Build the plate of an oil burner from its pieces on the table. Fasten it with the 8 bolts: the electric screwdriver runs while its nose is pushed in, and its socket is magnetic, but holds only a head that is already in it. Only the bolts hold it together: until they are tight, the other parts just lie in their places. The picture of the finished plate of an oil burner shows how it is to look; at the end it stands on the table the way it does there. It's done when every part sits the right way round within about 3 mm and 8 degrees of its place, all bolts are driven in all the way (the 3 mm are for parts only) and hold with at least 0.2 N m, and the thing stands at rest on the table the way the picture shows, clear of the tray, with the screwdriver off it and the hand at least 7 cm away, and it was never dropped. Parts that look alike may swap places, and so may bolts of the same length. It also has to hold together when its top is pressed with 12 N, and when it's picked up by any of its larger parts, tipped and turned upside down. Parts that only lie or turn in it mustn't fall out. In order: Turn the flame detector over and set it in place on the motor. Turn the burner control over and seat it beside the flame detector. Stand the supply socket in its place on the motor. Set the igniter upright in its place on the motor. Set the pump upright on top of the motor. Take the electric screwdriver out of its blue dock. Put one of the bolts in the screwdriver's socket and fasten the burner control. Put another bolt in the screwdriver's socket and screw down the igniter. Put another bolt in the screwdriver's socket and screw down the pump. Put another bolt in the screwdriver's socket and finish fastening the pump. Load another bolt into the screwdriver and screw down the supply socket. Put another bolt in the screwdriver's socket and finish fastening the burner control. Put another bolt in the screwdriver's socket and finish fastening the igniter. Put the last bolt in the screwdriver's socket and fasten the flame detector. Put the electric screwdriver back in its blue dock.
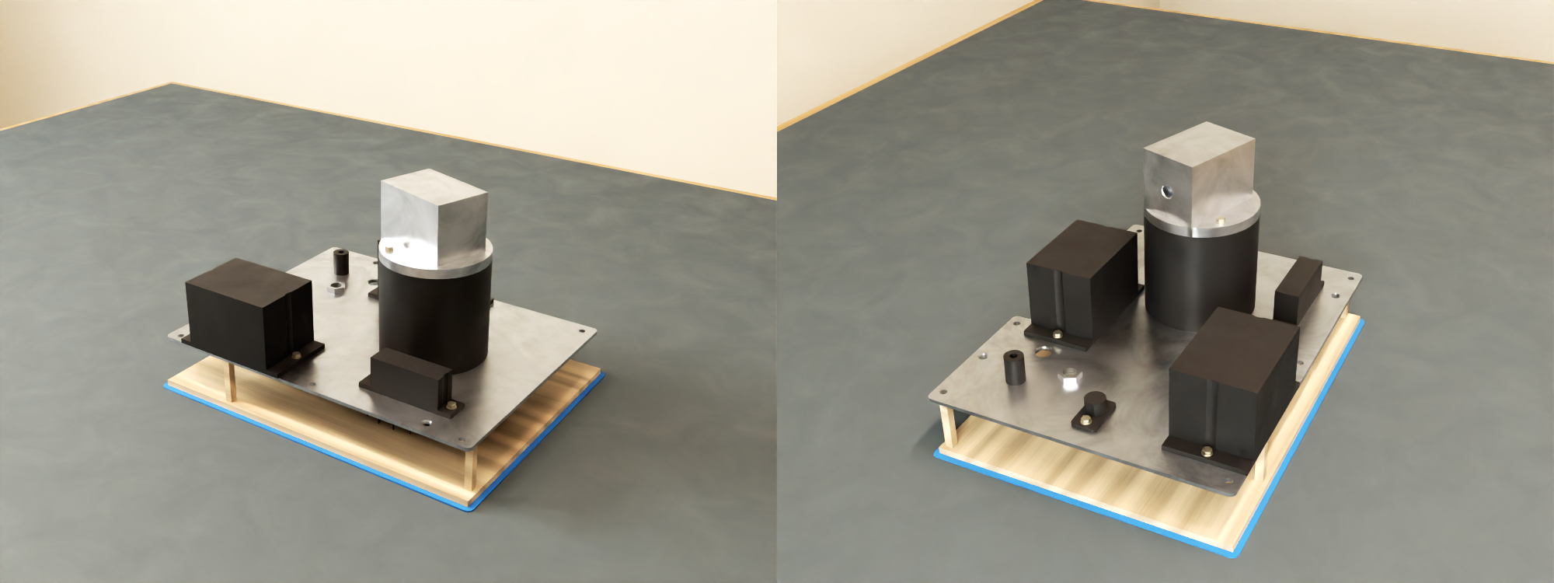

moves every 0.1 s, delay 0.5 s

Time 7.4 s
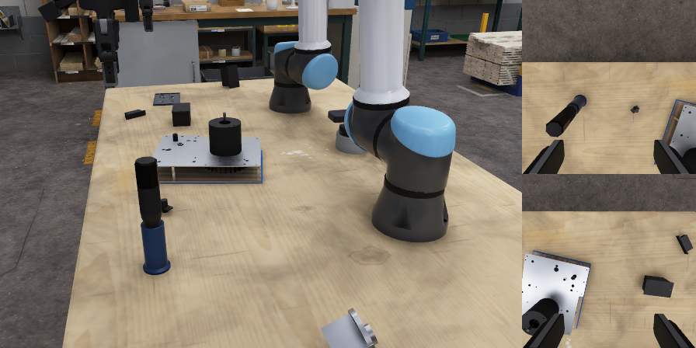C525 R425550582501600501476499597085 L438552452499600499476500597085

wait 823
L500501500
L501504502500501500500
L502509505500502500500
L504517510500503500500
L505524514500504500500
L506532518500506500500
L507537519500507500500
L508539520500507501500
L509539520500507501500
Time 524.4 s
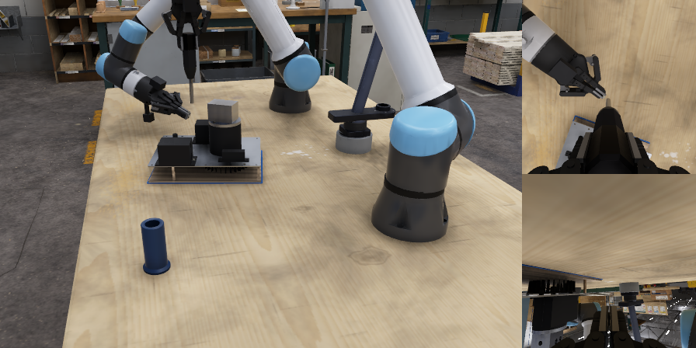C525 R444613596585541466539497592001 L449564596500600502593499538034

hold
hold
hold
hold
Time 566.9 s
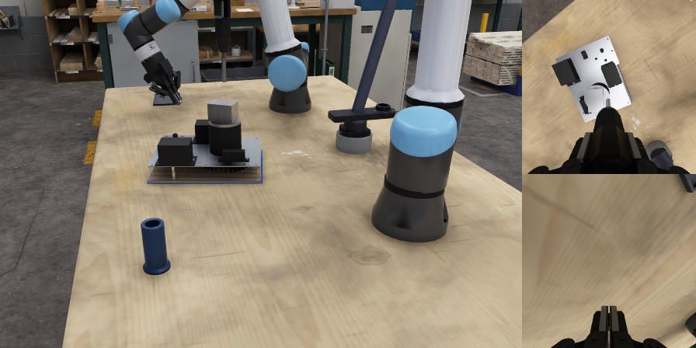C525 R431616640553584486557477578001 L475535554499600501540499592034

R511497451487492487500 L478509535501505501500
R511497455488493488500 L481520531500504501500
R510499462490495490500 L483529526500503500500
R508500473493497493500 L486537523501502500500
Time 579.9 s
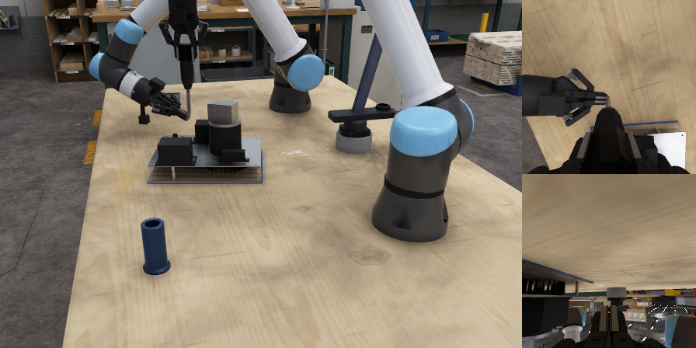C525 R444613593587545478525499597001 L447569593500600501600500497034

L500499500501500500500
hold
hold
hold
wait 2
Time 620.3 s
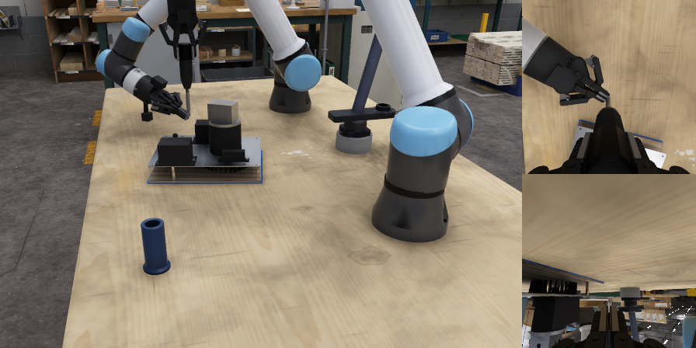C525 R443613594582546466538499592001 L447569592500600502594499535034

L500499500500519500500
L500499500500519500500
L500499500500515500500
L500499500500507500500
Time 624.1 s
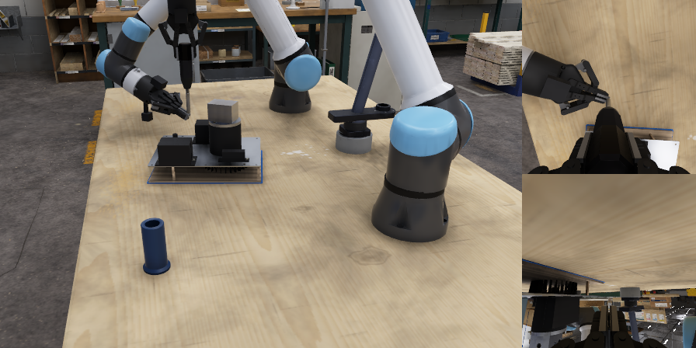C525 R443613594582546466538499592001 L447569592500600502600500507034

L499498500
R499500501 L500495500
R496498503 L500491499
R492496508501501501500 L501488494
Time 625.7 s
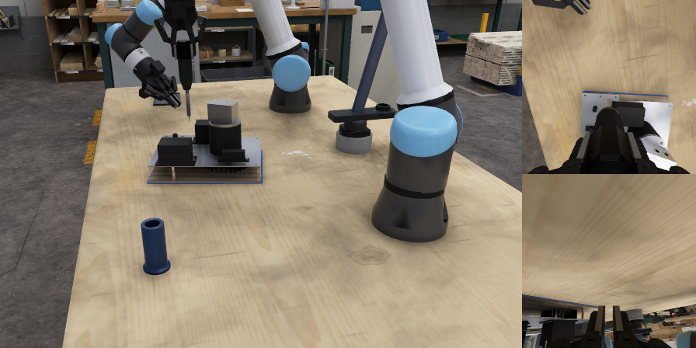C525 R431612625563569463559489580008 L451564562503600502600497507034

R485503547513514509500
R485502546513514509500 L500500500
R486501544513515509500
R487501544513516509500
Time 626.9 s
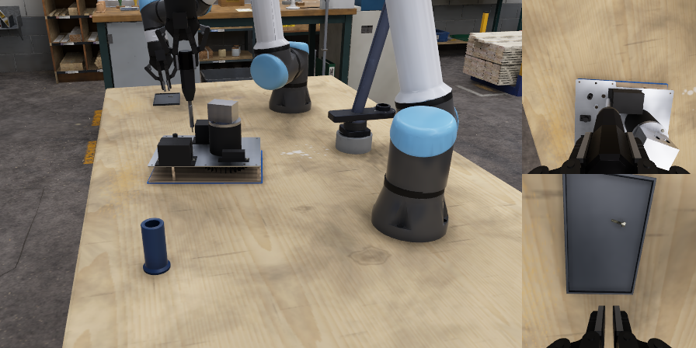C525 R413614685511599487598491517008 L453568557504600501600496507034

R498510504
R499507500
hold
R500501500
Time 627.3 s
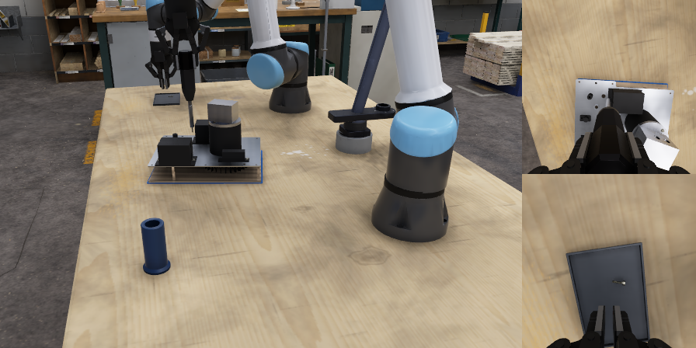C525 R409618699502600498600498498008 L453568557504600501600496507034

hold
hold
hold
hold
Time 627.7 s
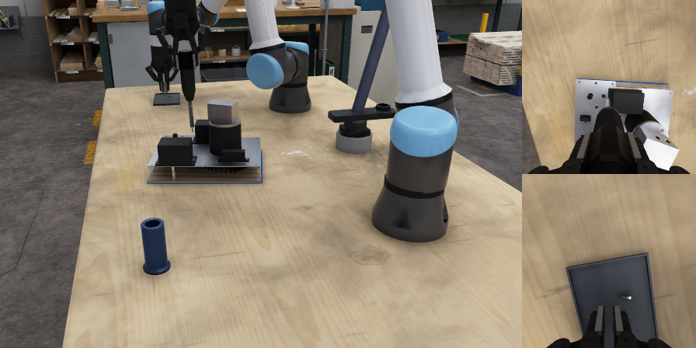C525 R408621700500600500600500497008 L453568557504600501600496507034

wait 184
R501500500500497500500
R501500500500492500500
R501499501500483500500
R501499502500475500500
R501499502501468500500
R502500502501463500500
R503500502501461500500
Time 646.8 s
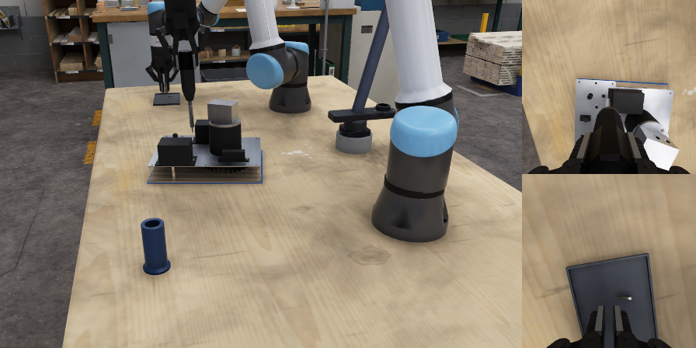C525 R408621700500600500600500501008 L453568557504600501600496507034

R503500502500460500500
R502500502500460500500
R502500502501461500500
R502500502501463500500
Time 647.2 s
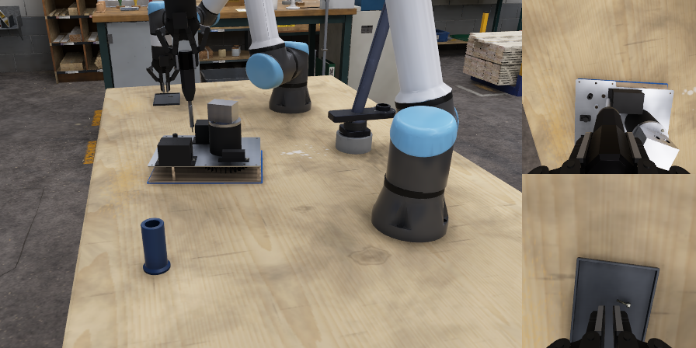C525 R409621701500600500591500541008 L453568557504600501600496507034

R502499502501468500500
R501499501500477500500
R500500501500486500500
R500501501500493500500
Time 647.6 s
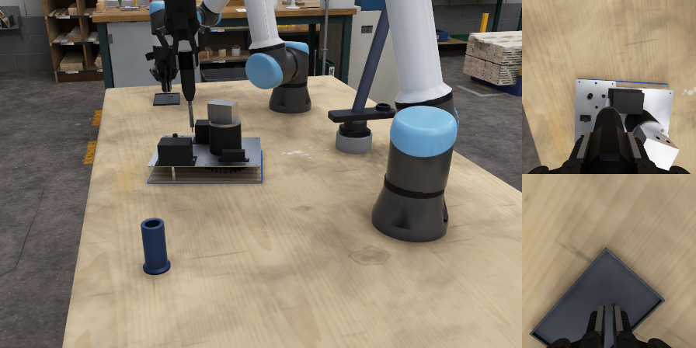C525 R410621702500600500551500586008 L453568557504600501600496507034

R500500500
hold
hold
hold
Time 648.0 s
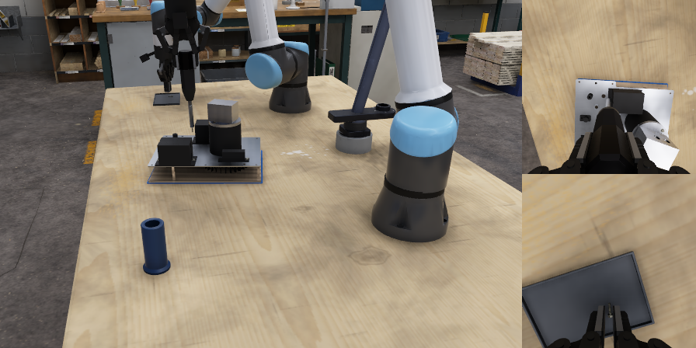C525 R411621702500600500511500599008 L453568557504600501600496507034

hold
hold
hold
hold
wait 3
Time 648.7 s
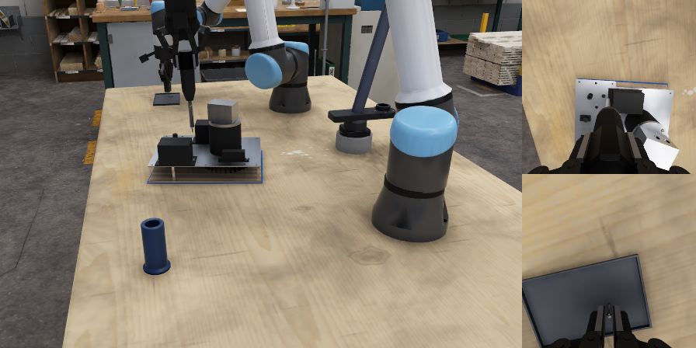C525 R411621702500600500508500600008 L453568557504600501600496507034

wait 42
R500501500 L500500500
R500505500 L501502500
R500509500 L501505500
R501511500 L502507499
R501511500 L503509499
R500508500 L503506499
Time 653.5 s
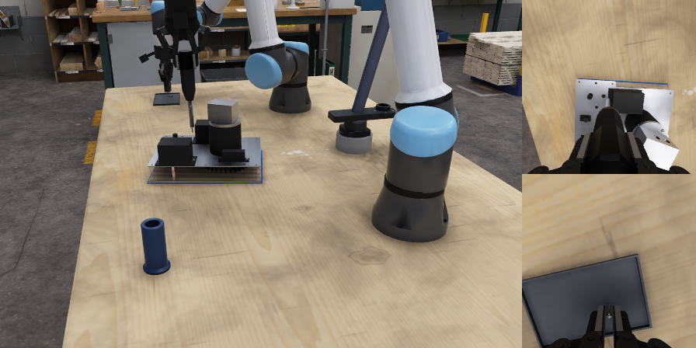C525 R411621702500600500508500600008 L453568557504600501600496507034

R500505500 L502503500
hold
hold
hold
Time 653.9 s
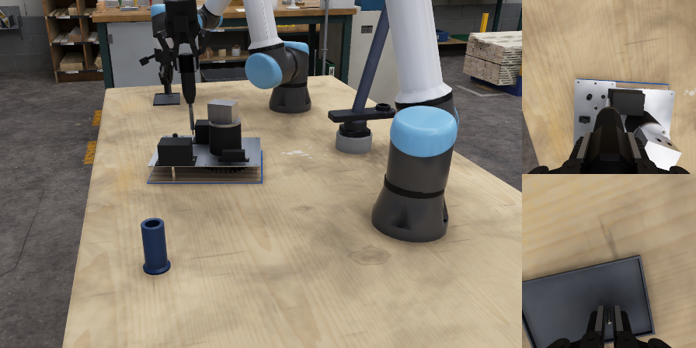C525 R411625702500600500508500600008 L454571557504600501600496507034

hold
hold
hold
hold
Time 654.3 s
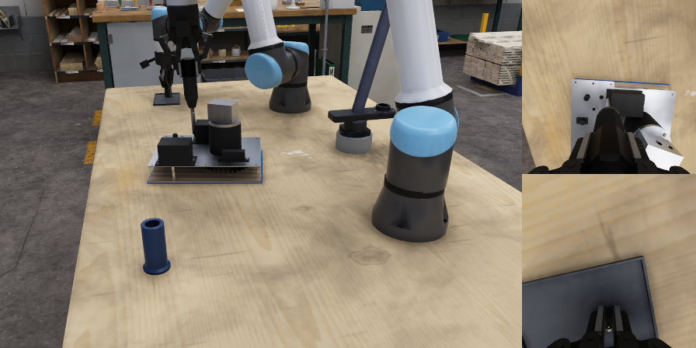C525 R411626702500600500508500600008 L454572557504600501600496507034

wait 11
R500501500500500500495
L500500500
R500502500 L500501500
L500502500
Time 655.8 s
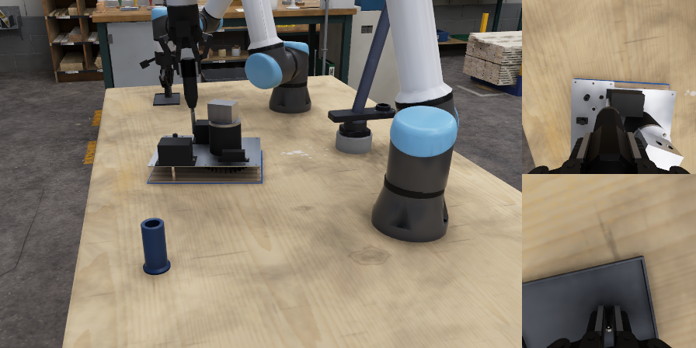C525 R411626702500600500508500600008 L454572557504600501600496507034

L500501500
L500500500
hold
hold
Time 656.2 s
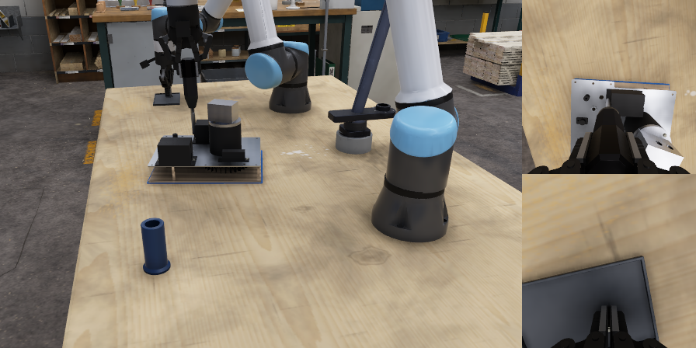C525 R411626702500600500508500600001 L454573557504600501600496507034

hold
hold
hold
hold
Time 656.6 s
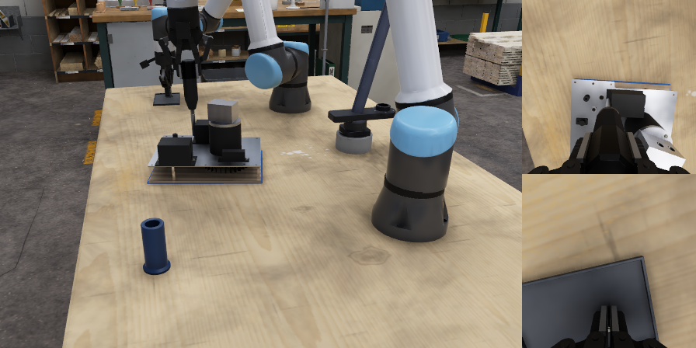C525 R411626702500600500508500600001 L454573557503600501600497507034

hold
hold
hold
hold
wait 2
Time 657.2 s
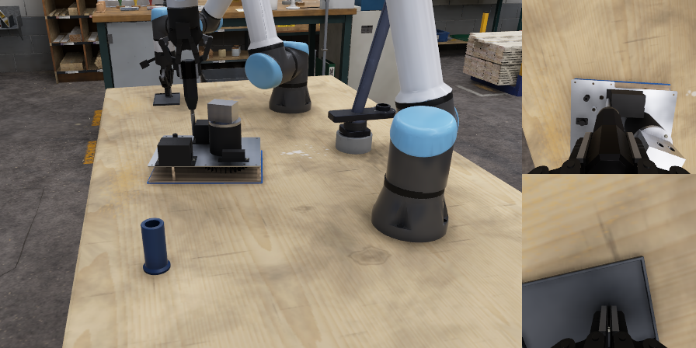C525 R411626702500600500508500600001 L454573557503600501600497507034

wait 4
L500501500
L500504500
L500505500
L500504500
L500505500
L500506500
hold
hold
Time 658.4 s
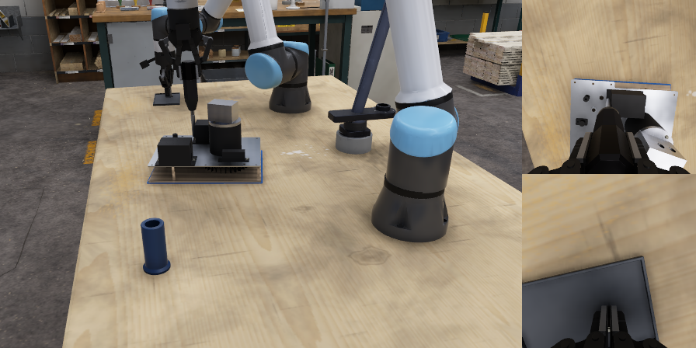C525 R411626702500600500508500600001 L454574557503600501600496507034

L501504500
L501505500
hold
hold
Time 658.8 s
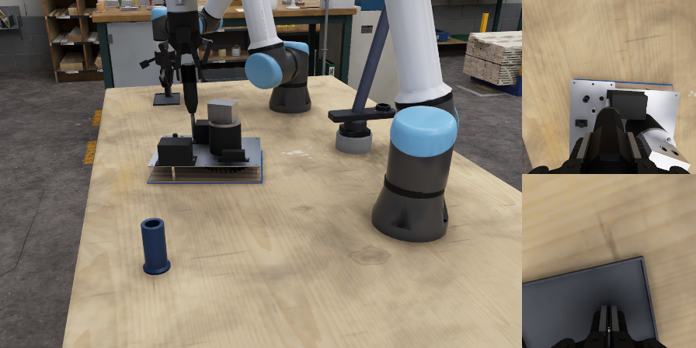C525 R411626702500600500508500600001 L454576557504600501600496507034

L500505500
hold
hold
hold
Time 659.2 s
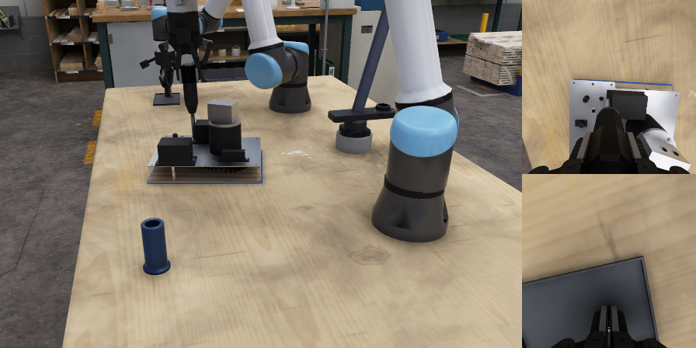C525 R411626702500600500508500600001 L454576557504600501600496507034

hold
L501505500
hold
hold
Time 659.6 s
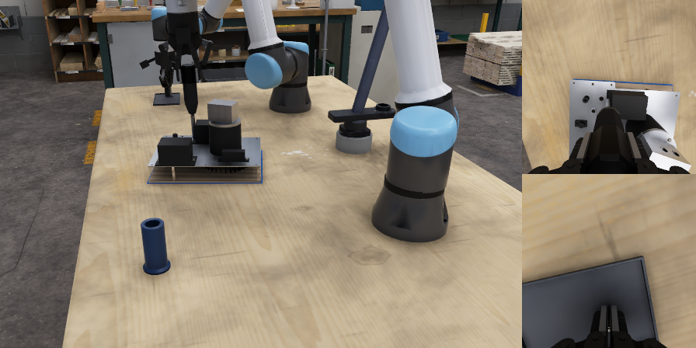C525 R411626702500600500508500600001 L454576557504600501600496507034

hold
hold
hold
hold
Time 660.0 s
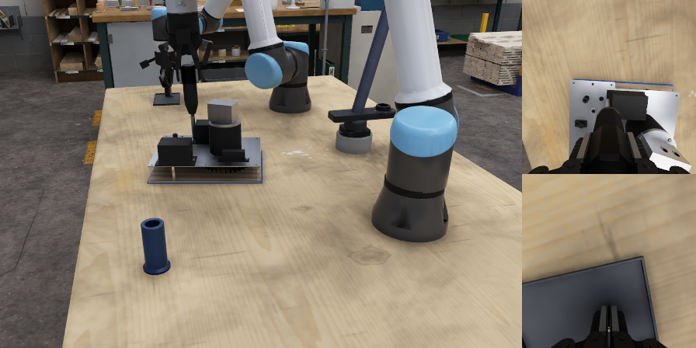C525 R411626702500600500508500600001 L454576557504600501600496507034

L500505500
hold
hold
hold
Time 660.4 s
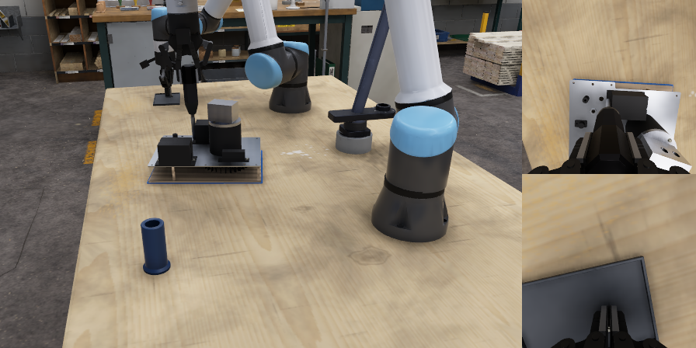C525 R411626702500600500508500600001 L454577557504600501600496507034

hold
hold
L500505500
hold
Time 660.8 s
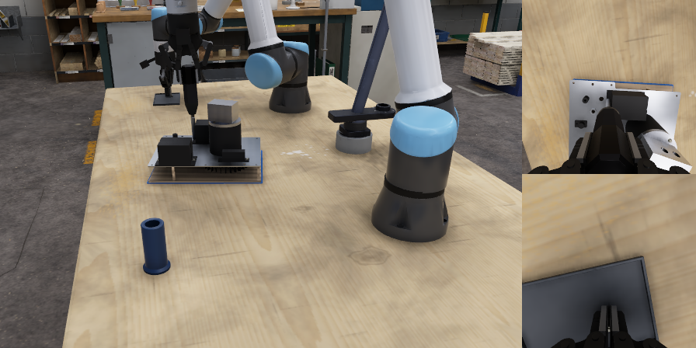C525 R411626702500600500508500600001 L454577557504600501600496507034

hold
hold
hold
L501505500
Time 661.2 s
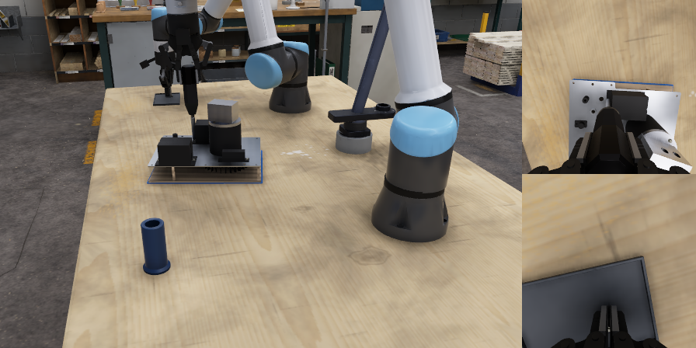C525 R411626702500600500508500600001 L454577557504600501600496507034

hold
hold
hold
hold
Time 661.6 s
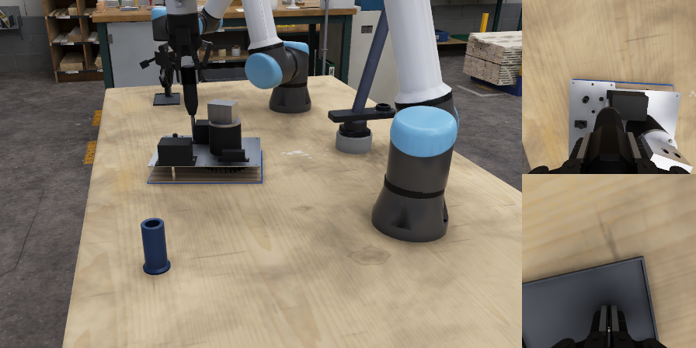C525 R411626702500600500508500600001 L454577557504600501600496507034

hold
L500505500
hold
hold
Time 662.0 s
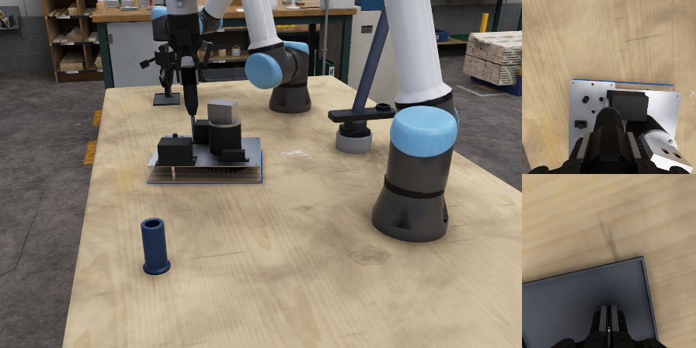C525 R411626702500600500508500600001 L454577557504600501600496507034

hold
hold
hold
hold
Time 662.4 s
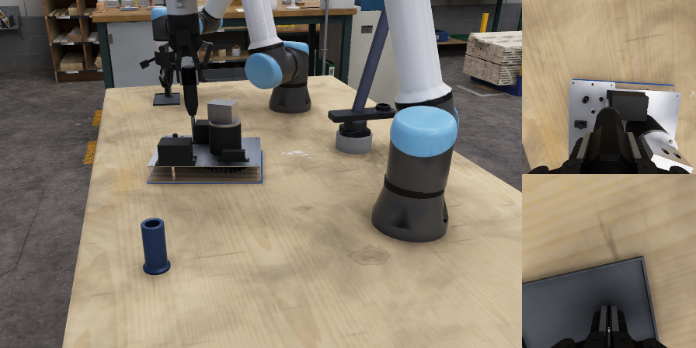C525 R411626702500600500508500600001 L454577557504600501600496507034

hold
hold
hold
hold
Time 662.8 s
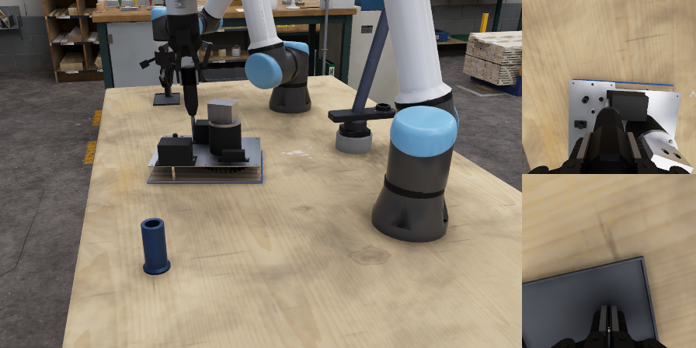C525 R411626702500600500508500600001 L454577557504600501600496507034

hold
hold
hold
hold
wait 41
